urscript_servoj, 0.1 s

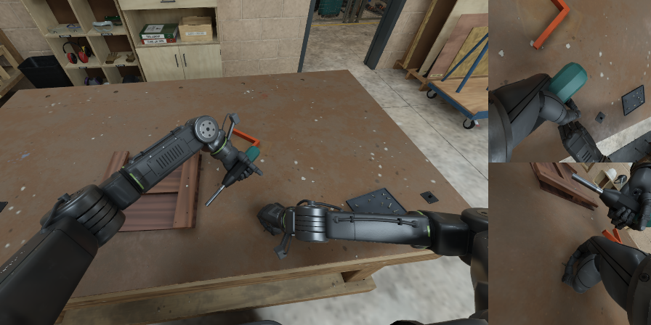R joints 44 53 -84 126 19 -56 53, 389 -109 -3, 0 -1 -100, 84 54 0, 0, tips 15 34 89, 16 46 91, 6 37 55, -8 35 50, -18 35 45. L joints 59 11 -64 66 89 -73 78, 510 -97 100, -60 -74 -32, -51 4 86, 0, tips 14 -25 105, 17 -31 98, 5 -36 69, -8 -32 67, -20 -31 65. Torso joints 687. Base. Camera 131 -10 594, 65 -8 -76, -12 -99 0
servoj([0.7597, 0.9303, -1.4708, 2.1989, 0.3348, -0.9709, 0.9270]) # right
rq_move(255) # right
set_thumb([0.015, 0.034, 0.089]) # right
set_index([0.016, 0.046, 0.091]) # right
set_middle([0.006, 0.037, 0.055]) # right
set_ring([-0.008, 0.035, 0.050]) # right
set_little([-0.018, 0.035, 0.045]) # right
servoj([1.0264, 0.1903, -1.1226, 1.1519, 1.5500, -1.2757, 1.3689]) # left
rq_move(255) # left
set_thumb([0.014, -0.025, 0.105]) # left
set_index([0.017, -0.031, 0.098]) # left
set_middle([0.005, -0.036, 0.069]) # left
set_ring([-0.008, -0.032, 0.067]) # left
set_little([-0.020, -0.031, 0.065]) # left
set_torso([0.687])
set_base([0.000, 0.000, 0.0000])

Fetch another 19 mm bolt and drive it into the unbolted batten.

servoj([0.7590, 0.9310, -1.4714, 2.1978, 0.3342, -0.9700, 0.9268]) # right
rq_move(253) # right
set_thumb([0.016, 0.037, 0.088]) # right
set_index([0.016, 0.044, 0.090]) # right
set_middle([0.006, 0.037, 0.056]) # right
set_ring([-0.009, 0.034, 0.050]) # right
servoj([1.0305, 0.1902, -1.1256, 1.1542, 1.5462, -1.2786, 1.3751]) # left
set_thumb([0.017, -0.046, 0.099]) # left
set_index([0.019, -0.016, 0.088]) # left
set_middle([0.005, -0.037, 0.062]) # left
set_ring([-0.009, -0.034, 0.055]) # left
set_little([-0.018, -0.033, 0.050]) # left
set_base([0.000, 0.000, 0.0001])
